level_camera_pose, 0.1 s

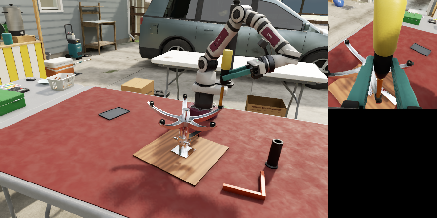R 238 236 861, -94 33 1, 1 -1 100, 29. Camera 557, 1 40 92, 100 -3 0
R559559465406533501501499600029

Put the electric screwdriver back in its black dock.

R559559465406533500501500600000
